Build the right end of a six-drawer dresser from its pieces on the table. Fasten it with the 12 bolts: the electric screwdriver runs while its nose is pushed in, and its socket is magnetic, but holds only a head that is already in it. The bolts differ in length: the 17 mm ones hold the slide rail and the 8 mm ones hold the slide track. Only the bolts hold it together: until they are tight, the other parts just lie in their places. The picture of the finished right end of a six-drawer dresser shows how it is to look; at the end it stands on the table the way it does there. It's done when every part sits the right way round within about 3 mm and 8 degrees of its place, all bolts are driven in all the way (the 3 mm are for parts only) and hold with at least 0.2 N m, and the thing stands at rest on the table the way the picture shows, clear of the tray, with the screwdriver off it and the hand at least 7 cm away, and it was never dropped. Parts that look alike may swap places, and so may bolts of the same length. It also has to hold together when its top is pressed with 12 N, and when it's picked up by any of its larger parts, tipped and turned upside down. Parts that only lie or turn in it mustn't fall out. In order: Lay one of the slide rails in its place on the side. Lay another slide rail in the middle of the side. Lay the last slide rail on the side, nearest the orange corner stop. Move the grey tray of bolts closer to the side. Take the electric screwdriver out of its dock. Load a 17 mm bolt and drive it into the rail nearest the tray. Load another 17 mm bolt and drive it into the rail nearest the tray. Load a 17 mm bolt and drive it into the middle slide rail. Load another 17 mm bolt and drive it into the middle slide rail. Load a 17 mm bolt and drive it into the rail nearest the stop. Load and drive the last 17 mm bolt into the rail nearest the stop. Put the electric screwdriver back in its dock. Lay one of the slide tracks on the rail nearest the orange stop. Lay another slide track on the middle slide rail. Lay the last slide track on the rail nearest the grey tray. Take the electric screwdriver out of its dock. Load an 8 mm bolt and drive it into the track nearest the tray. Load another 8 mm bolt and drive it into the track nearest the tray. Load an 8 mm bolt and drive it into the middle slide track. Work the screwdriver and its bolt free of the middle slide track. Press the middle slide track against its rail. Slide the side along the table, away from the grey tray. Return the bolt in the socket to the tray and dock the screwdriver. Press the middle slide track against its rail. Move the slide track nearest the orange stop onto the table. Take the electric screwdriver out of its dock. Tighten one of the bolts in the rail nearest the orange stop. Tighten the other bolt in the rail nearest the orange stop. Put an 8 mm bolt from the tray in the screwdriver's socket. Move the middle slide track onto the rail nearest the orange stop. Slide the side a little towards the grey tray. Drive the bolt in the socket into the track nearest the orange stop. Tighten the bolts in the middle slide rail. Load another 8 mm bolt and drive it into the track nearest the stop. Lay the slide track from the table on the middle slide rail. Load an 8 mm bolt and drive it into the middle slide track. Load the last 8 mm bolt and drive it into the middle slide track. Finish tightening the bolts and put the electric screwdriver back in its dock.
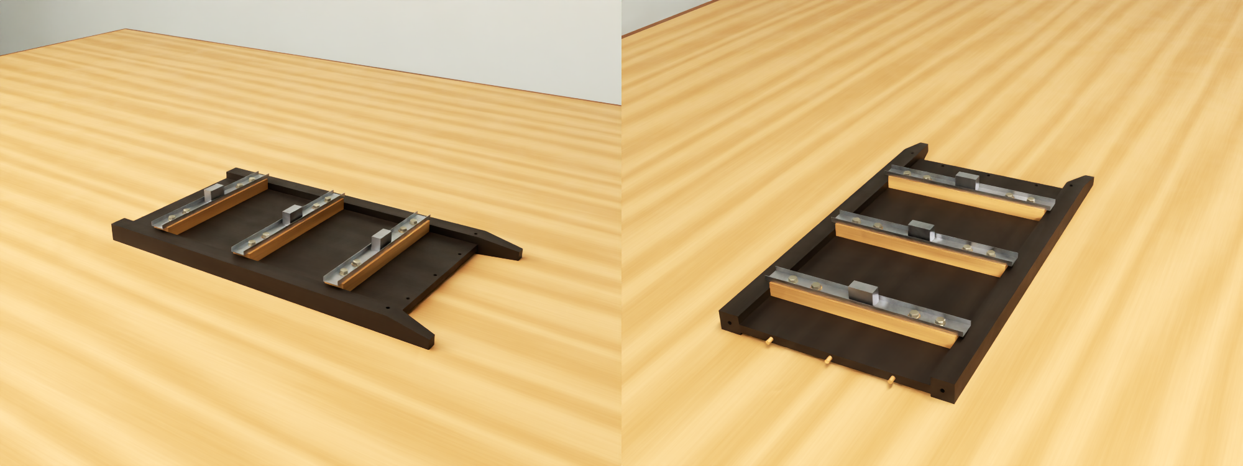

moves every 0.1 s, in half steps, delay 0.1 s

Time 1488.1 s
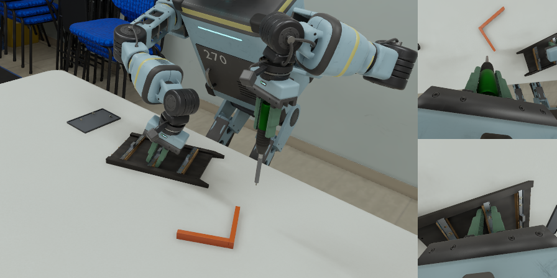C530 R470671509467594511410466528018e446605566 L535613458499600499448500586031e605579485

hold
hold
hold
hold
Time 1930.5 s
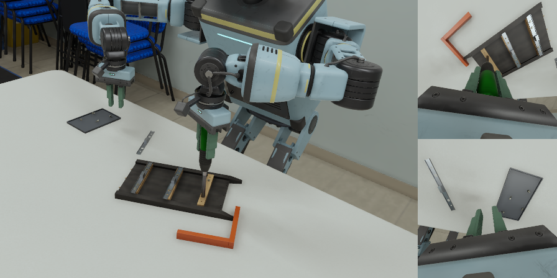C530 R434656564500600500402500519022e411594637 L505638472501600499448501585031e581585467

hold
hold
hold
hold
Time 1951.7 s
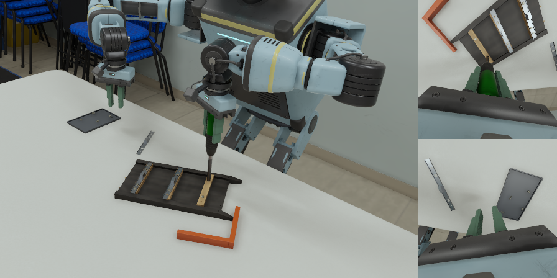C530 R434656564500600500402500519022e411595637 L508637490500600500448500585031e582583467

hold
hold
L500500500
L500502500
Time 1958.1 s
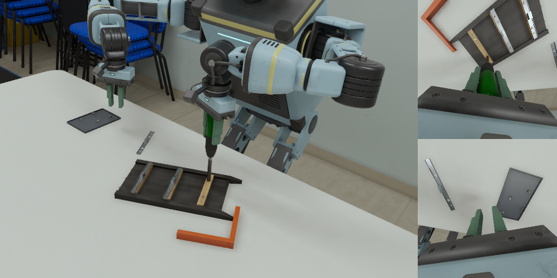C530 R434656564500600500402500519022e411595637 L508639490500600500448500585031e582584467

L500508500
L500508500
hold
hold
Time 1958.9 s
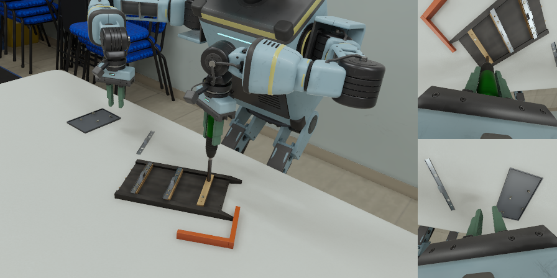C530 R434656564500600500402500519022e411595637 L509639490500600500448500585031e582584467

L500506500
L500504500
L499500498
L499498498
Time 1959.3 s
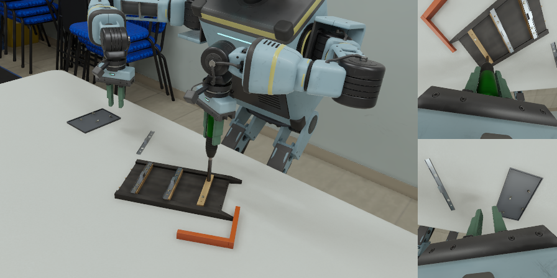C530 R434656564500600500402500519022e411595637 L509639490500600500448500585031e582584467

L499498498
hold
hold
hold
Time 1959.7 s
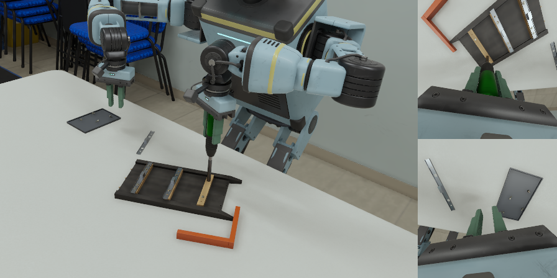C530 R434656564500600500402500519022e411595637 L508638490500600500448500585031e582584467

hold
hold
hold
hold
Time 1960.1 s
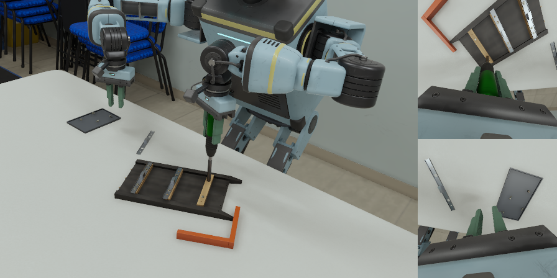C530 R434656564500600500402500519022e411595637 L508638490500600500448500585031e582584467

hold
hold
hold
hold
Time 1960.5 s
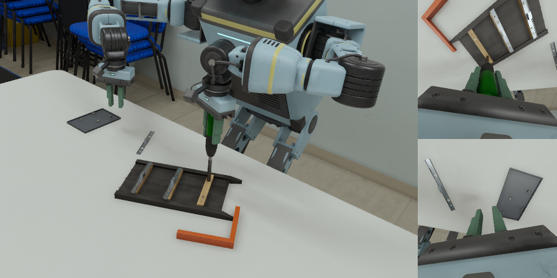C530 R434656564500600500402500519022e411595637 L508638490500600500448500585031e582584467

hold
hold
hold
hold
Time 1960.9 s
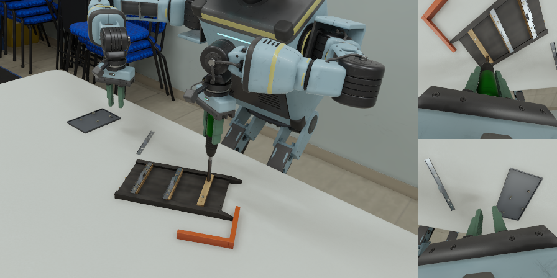C530 R434656564500600500402500519022e411595637 L508638490500600500448500585031e582584467

hold
hold
hold
hold
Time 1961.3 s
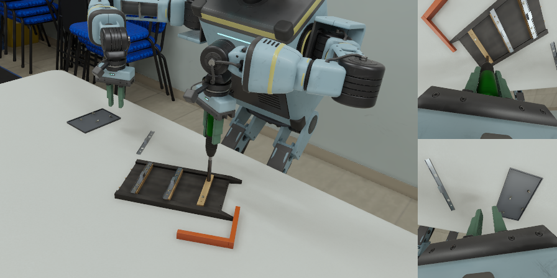C530 R434656564500600500402500519022e411595637 L508638490500600500448500585031e582584467

hold
hold
hold
hold
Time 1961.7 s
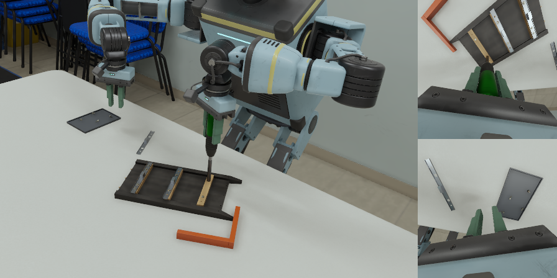C530 R434656564500600500402500519022e411595637 L508638490500600500448500585031e582584467

hold
hold
hold
hold
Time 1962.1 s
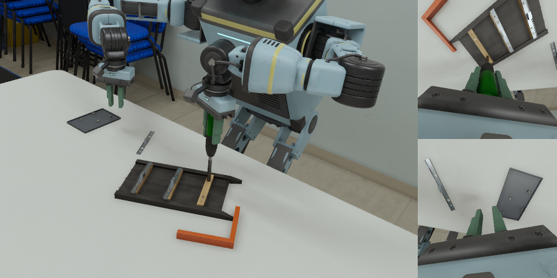C530 R434656564500600500402500519022e411595637 L508638490500600500448500585031e582584467

hold
hold
hold
hold
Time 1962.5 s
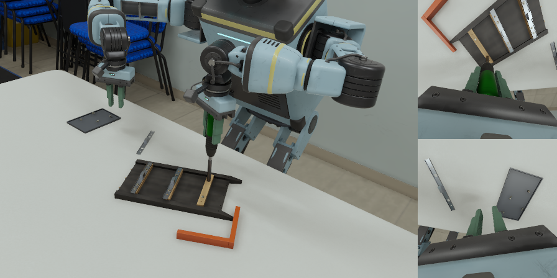C530 R434656564500600500402500519022e411595637 L508638490500600500448500585031e582584467

hold
hold
hold
hold
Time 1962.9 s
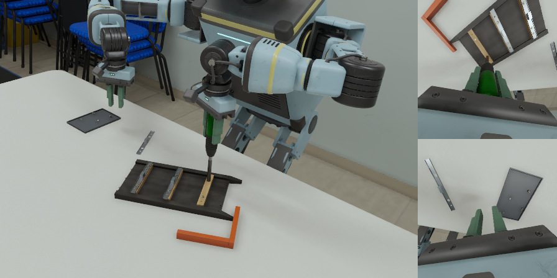C530 R434656564500600500402500519022e411595637 L508638490500600500448500585031e582584467

hold
hold
hold
hold
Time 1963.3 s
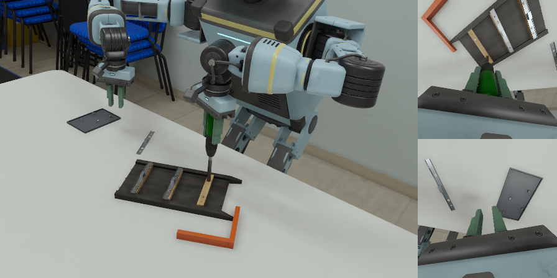C530 R434656564500600500402500519022e411595637 L508638490500600500448500585031e582584467

hold
hold
hold
hold
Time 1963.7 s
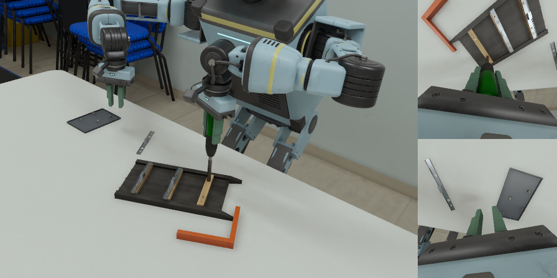C530 R434656564500600500402500519022e411595637 L508638490500600500448500585031e582584467

hold
hold
hold
hold
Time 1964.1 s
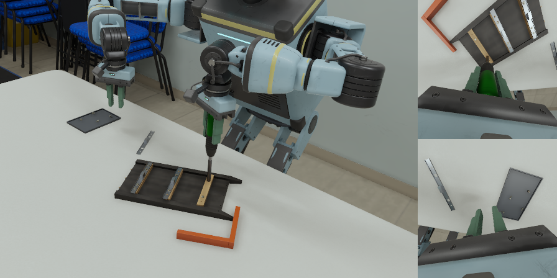C530 R434656564500600500402500519022e411595637 L508638490500600500448500585031e582584467

hold
hold
hold
hold
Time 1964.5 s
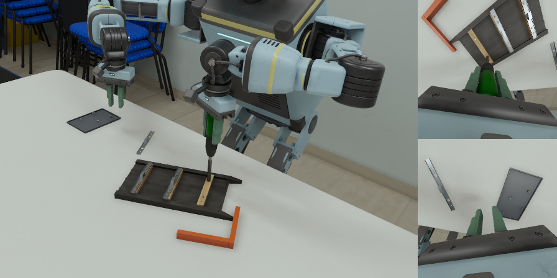C530 R434656564500600500402500519022e411595637 L508638490500600500448500585031e582584467

hold
hold
hold
hold
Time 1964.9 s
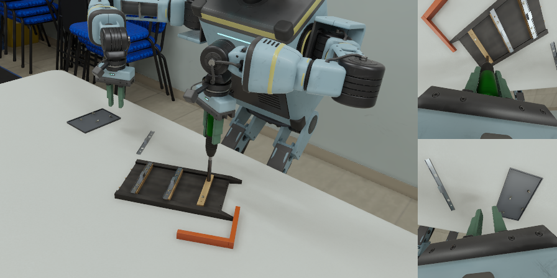C530 R434656564500600500402500519022e411595637 L508638490500600500448500585031e582584467

hold
L500500500
L499500496504500499500
L497500487512500499500
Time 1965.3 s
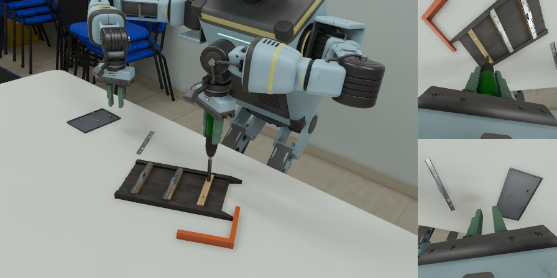C530 R434656564500600500402500519022e411595637 L508638490500600500448500585031e582584467

L497502477520500497500
L497502470526500495500
L497506467529500495500
L494508467531500494500
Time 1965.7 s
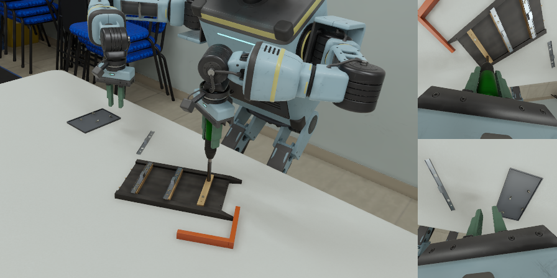C530 R434656564500600500402500519022e411595637 L508638485503599514448489584031e582587467

L494510467531500494500
L495510468529500492500
L496508472526500495500
L497506480519502495500
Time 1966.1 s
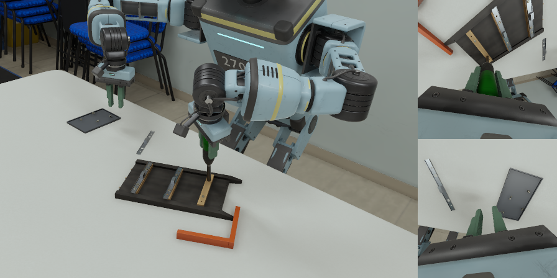C530 R434656564500600500402500519022e411595637 L506640478507593537446472580031e579592467

L499500488512500496500
L498494497
L498486501500500500500
L500478503496500501500
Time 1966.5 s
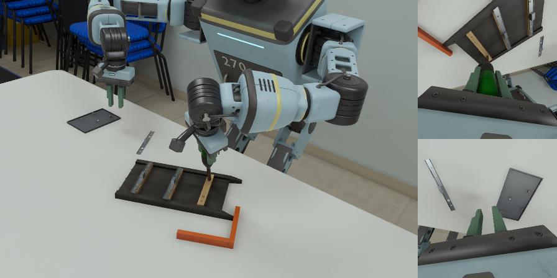C530 R434656564500600500402500519022e411595637 L506641475509588546446465576031e576594468

L491476502491500502500
L472478504484500502500
L450476504472500507500
L428468503461500508500e451454516
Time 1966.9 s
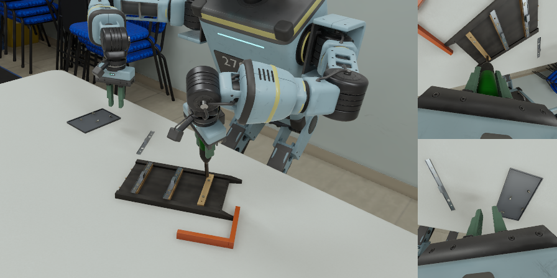C530 R434656564500600500402500519022e411595637 L503637475508591540446470579031e574591468

L419466500453500509500
L418468499453500509500
L435486498463500508500
L462514497479500506500
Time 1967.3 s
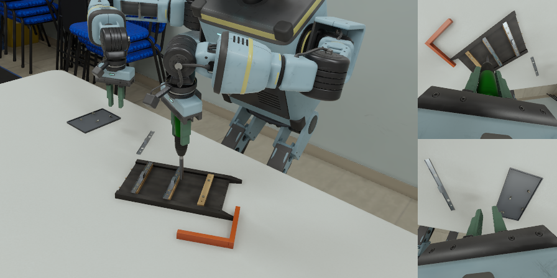C530 R434656564500600500402500519022e411595637 L487630476503599510448493585031e562582472

L486526498
L496514498498500501500
hold
L501498502
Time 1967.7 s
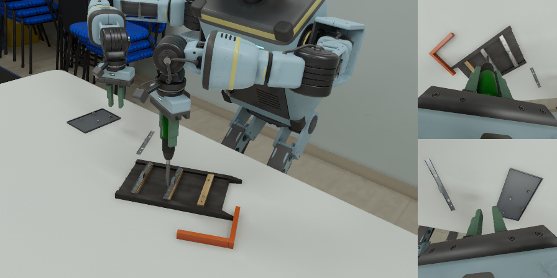C530 R434656564500600500402500519022e411595637 L482633475500600500448500585031e559582474

hold
hold
hold
hold
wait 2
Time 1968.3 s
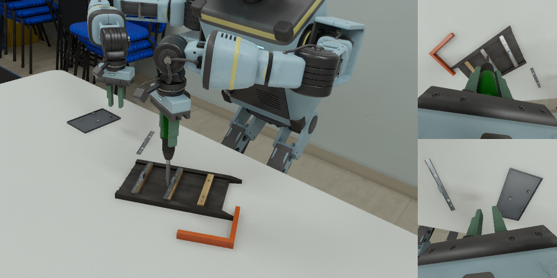C530 R434656564500600500402500519022e411595637 L482633475500600500448500585031e559582474

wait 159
L504500502
L509504505
L508508504
L504510502
L500508500
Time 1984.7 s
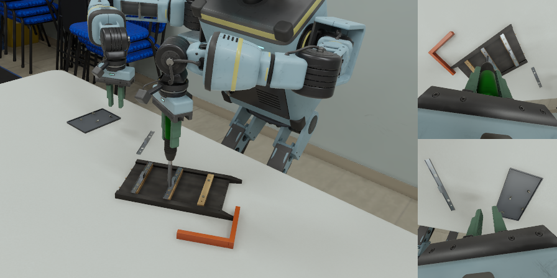C530 R434656564500600500402500519022e411595637 L483635476500600500448500585031e560583473

L501504502
L501502502
L500502503
hold
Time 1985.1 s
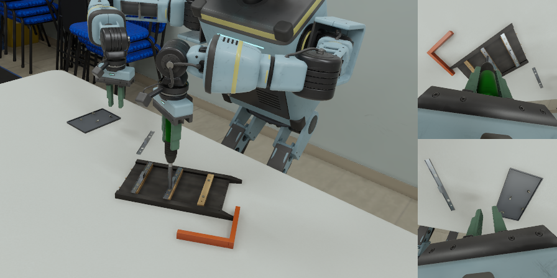C530 R434656564500600500402500519022e411595637 L483636476500600500448500585031e560584473

hold
L500498500
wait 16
L501500502
hold
hold
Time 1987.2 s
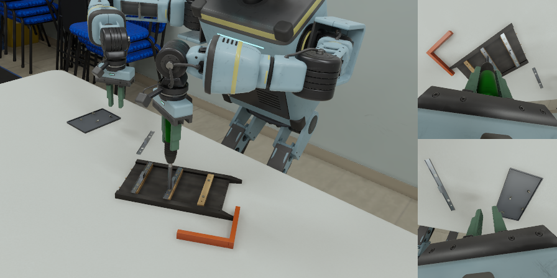C530 R434656564500600500402500519022e411595637 L483636476500600500448500585031e560584473

L500500500
hold
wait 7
L501498502
hold
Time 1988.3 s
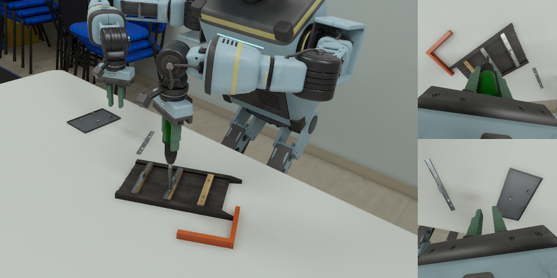C530 R434656564500600500402500519022e411595637 L483637476500600500448500585031e560584473

hold
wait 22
L500500500
L500502500
L503502500
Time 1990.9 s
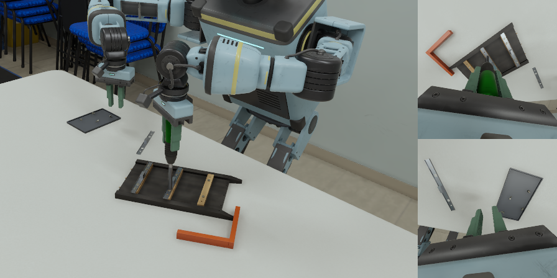C530 R434656564500600500402500519022e411595637 L483637477500600500448500585031e560584473

hold
L500500500
hold
hold
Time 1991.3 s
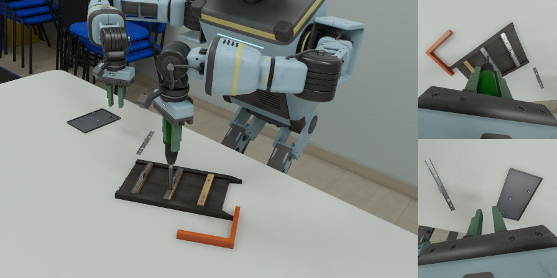C530 R434656564500600500402500519022e411595637 L484637477500600500448500585031e561584473

hold
hold
hold
hold
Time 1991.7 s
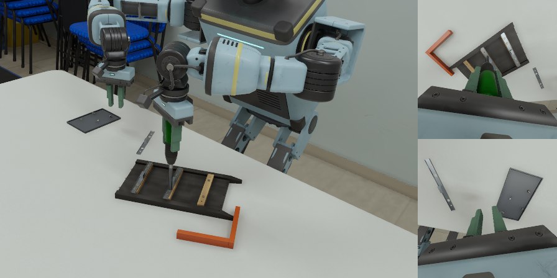C530 R434656564500600500402500519022e411595637 L484637477500600500448500585031e561584473

hold
hold
hold
hold
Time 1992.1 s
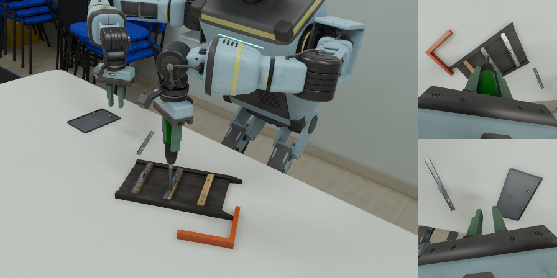C530 R434656564500600500402500519022e411595637 L484637477500600500448500585031e561584473

hold
hold
hold
hold
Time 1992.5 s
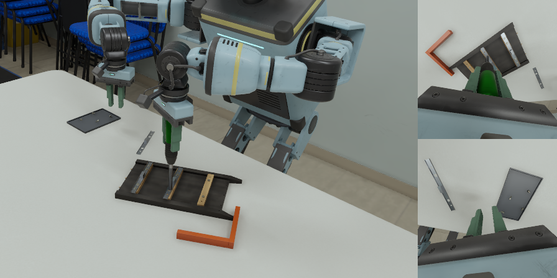C530 R434656564500600500402500519022e411595637 L484637477500600500448500585031e561584473

hold
hold
hold
hold
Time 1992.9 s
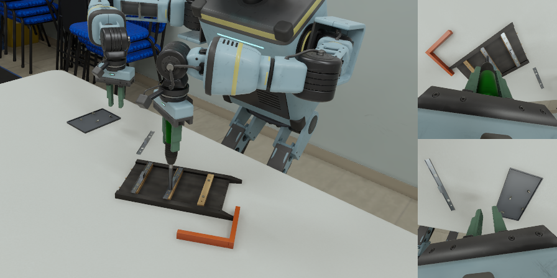C530 R434656564500600500402500519022e411595637 L484637477500600500448500585031e561584473

hold
hold
hold
L500502500
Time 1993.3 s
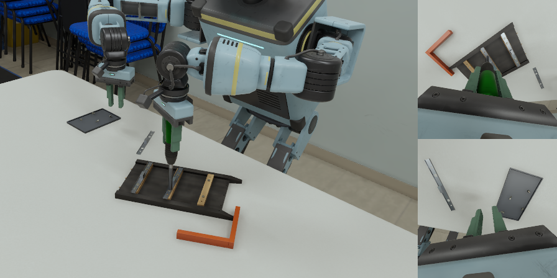C530 R434656564500600500402500519022e411595637 L484637477500600500448500585031e561584473

hold
hold
hold
hold
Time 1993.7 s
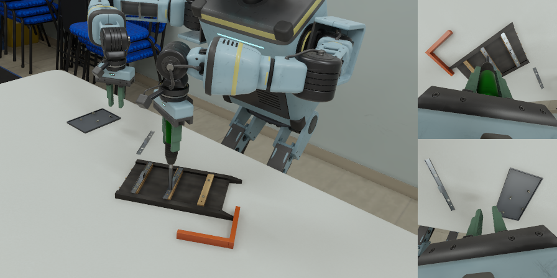C530 R434656564500600500402500519022e411595637 L484637477500600500448500585031e561584473

hold
hold
hold
hold
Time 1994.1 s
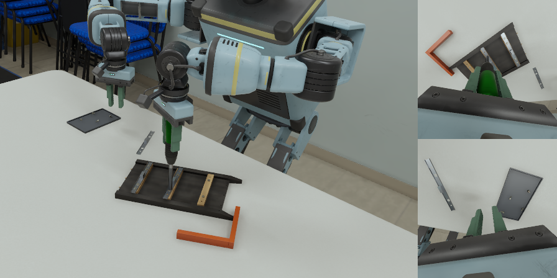C530 R434656564500600500402500519022e411595637 L484637477500600500448500585031e561584473

hold
hold
hold
hold
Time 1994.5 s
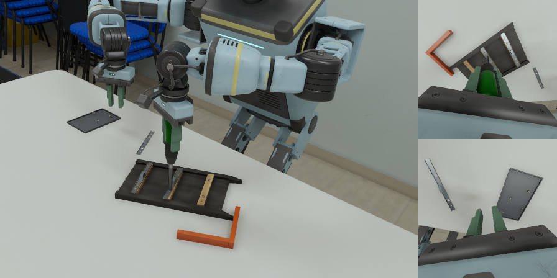C530 R434656564500600500402500519022e411595637 L484637477500600500448500585031e561584473

hold
hold
hold
hold
